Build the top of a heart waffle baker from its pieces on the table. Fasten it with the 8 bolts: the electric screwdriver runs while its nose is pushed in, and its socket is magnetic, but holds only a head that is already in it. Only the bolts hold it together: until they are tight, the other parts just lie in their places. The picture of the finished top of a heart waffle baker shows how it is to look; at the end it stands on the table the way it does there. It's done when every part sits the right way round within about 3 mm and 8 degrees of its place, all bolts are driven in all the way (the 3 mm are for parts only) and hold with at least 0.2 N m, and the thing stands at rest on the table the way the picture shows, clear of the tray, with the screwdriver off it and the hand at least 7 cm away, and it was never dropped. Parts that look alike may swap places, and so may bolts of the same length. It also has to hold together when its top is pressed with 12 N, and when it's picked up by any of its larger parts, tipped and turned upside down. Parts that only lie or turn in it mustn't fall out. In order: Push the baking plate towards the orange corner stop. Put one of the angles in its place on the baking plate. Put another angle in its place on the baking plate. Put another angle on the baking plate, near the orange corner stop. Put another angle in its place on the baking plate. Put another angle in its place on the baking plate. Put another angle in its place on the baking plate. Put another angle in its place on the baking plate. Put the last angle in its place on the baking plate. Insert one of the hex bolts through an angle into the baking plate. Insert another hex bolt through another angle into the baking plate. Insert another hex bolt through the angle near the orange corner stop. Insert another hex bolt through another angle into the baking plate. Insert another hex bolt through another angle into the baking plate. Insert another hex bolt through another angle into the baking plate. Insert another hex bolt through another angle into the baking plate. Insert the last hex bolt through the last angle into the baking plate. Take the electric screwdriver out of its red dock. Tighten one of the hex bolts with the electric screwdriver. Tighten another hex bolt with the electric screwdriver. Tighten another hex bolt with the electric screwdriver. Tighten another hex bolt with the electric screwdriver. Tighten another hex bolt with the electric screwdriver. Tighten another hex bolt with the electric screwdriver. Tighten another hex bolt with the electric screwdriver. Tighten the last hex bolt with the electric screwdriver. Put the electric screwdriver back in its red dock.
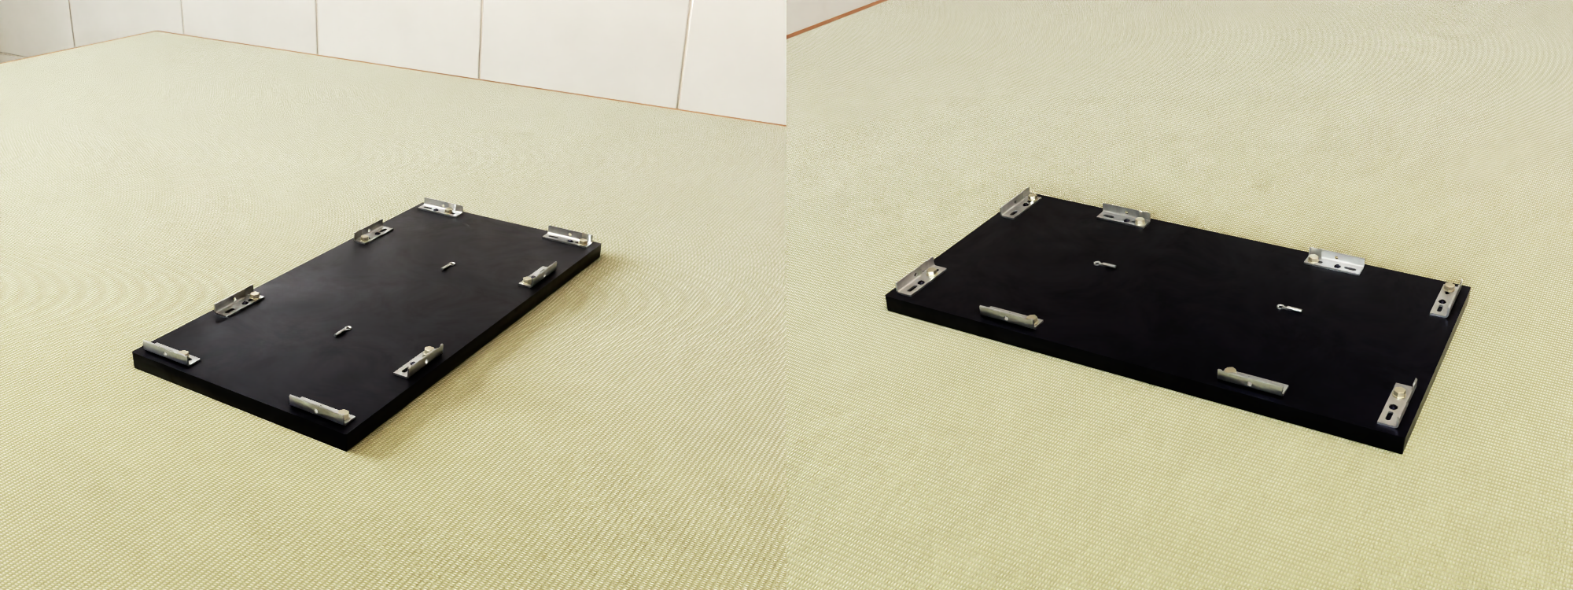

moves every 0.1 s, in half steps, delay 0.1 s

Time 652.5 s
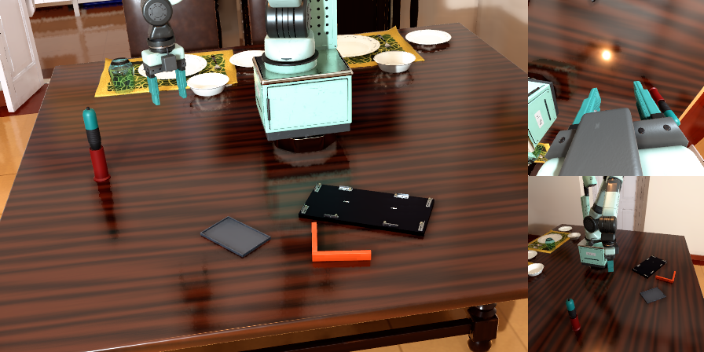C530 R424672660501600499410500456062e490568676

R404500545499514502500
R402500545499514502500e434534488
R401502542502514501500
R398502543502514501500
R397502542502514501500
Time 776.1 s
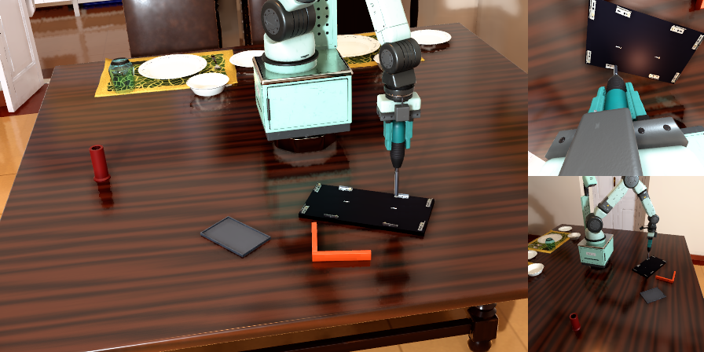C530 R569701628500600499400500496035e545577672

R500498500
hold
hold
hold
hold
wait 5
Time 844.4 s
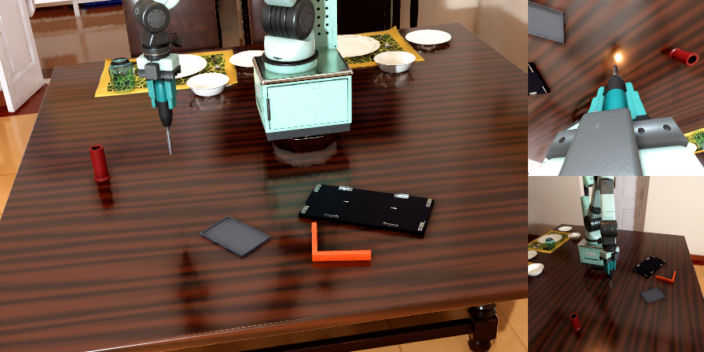C530 R421675658500600500405500533035e476567686

R399500541
R403498543
R403498543
R404496545
R410496548
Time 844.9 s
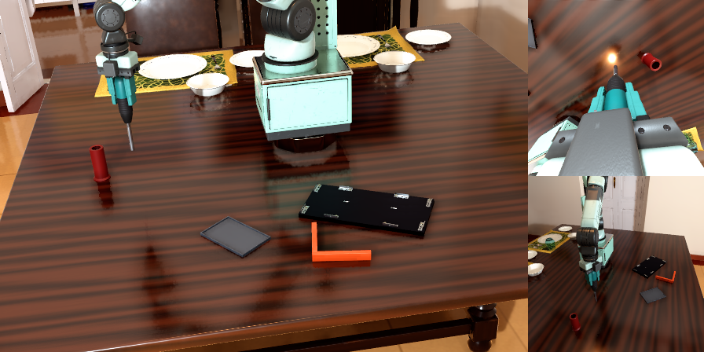C530 R394676669500600500405500533035e460575688

R407496553
R415500550
R432500541
R451498532
R472496517
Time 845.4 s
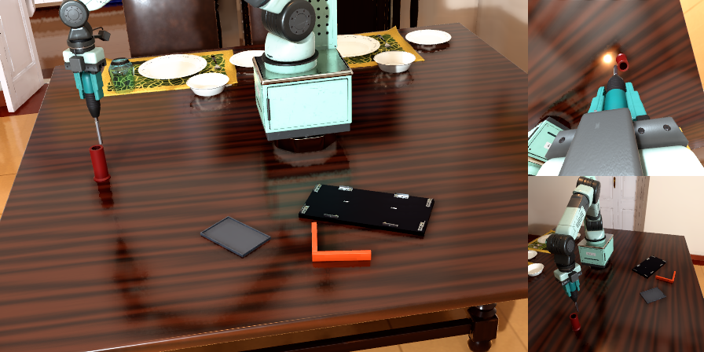C530 R373676681500600500405500533035e446585693

R485496509
R495498502
hold
hold
hold
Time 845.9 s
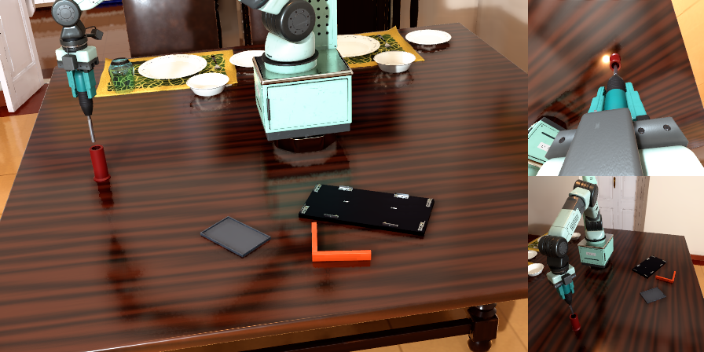C530 R370675683500600500405500533035e445586693

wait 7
R499500502
R503502503
R503514503
R502528501
R501544498
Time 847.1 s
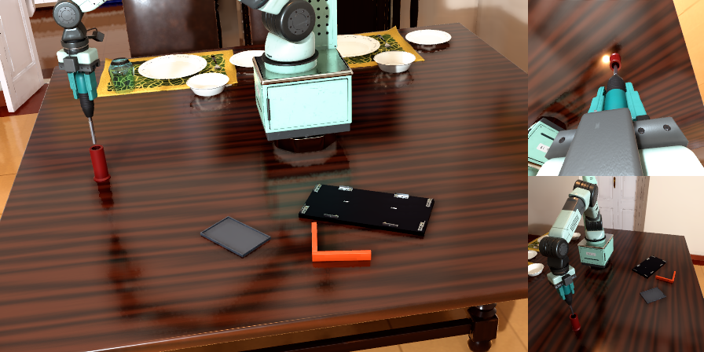C530 R370679683500600500405500533035e444587693

R501552498
R501556498
R501558498
R501558498
R500554500
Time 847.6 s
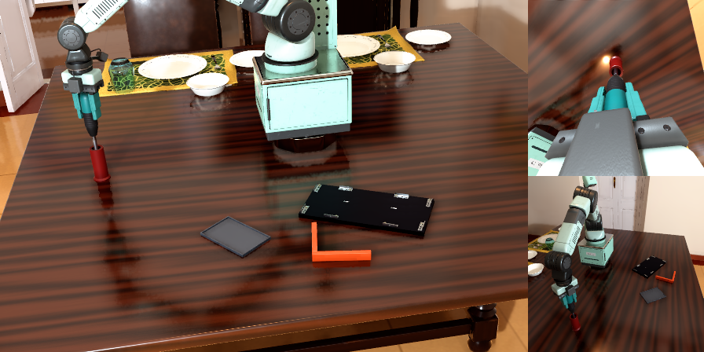C530 R370694683500600500405500533035e440593691

R499540502
R499528502
R499518502
R500512500
R500506500
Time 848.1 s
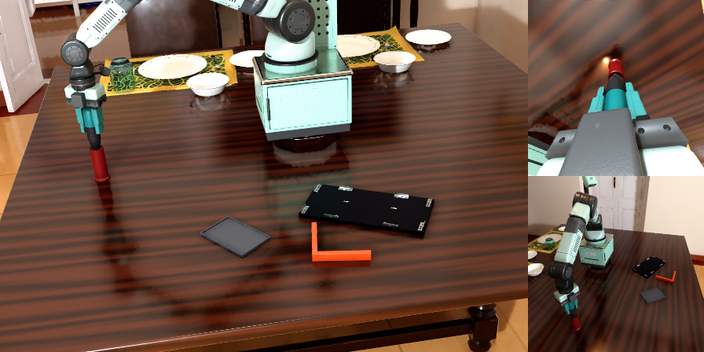C530 R370702683500600500405500533035e437597691

R500504500
hold
hold
R500498500
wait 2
R500500500501500498523
hold
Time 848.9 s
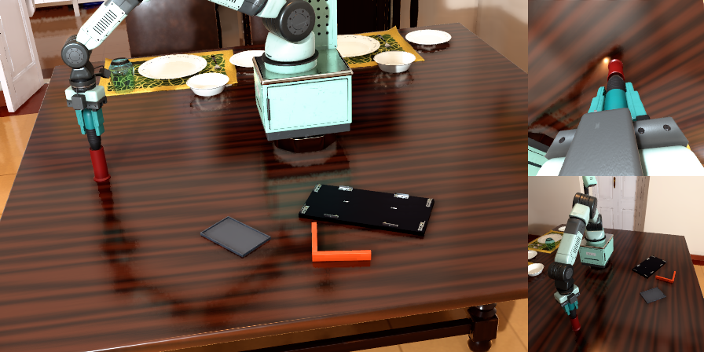C530 R370703683500600500405500533035e437598691

hold
hold
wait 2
R500500500
R500498500
R500492500
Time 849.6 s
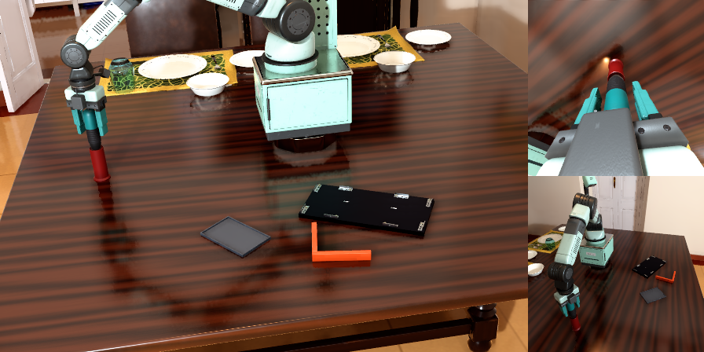C530 R370703683500600500405500533058e437598691

R500478500
R499460497
R501440498
R503428499
R502424501
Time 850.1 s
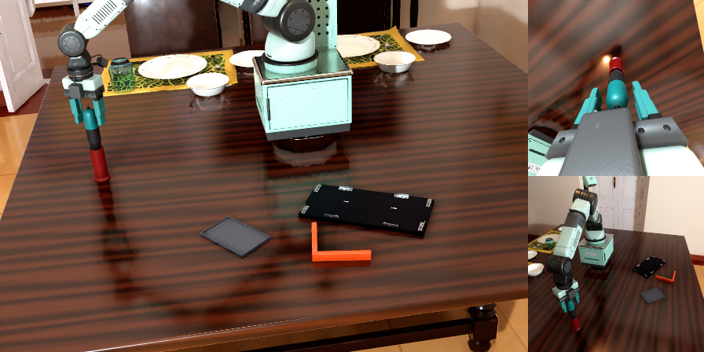C530 R370691683500600500405500533058e441592692

R499430502
R497440501
R498454499
R500472500
R500486500
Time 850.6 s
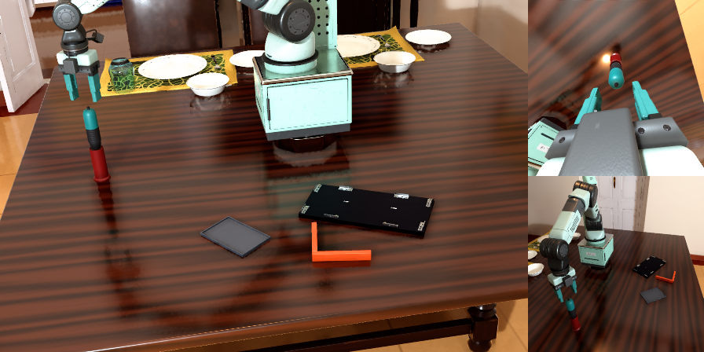C530 R370676683500600500405500533058e445586694

hold
hold
hold
hold
hold
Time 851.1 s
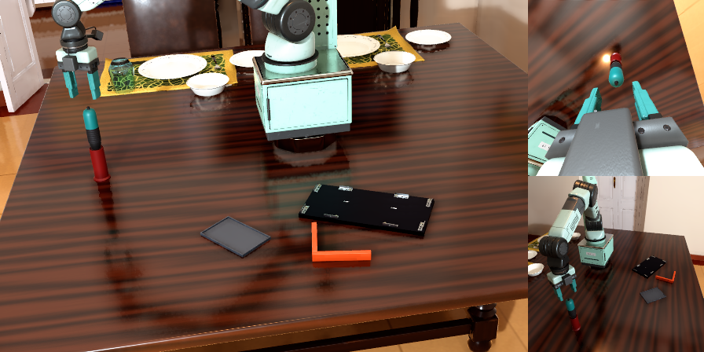C530 R370676683500600500405500533058e445586694

hold
hold
hold
hold
hold
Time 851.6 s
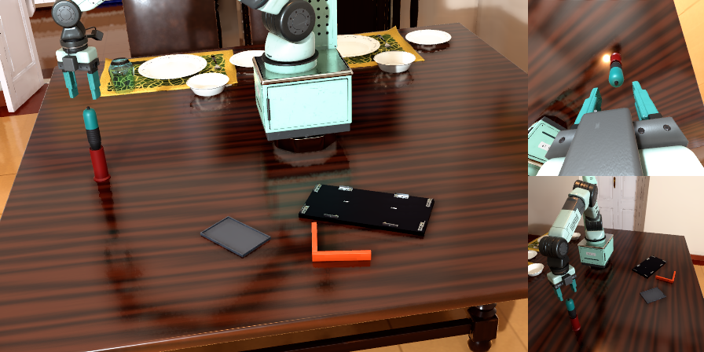C530 R370676683500600500405500533058e445586694

done
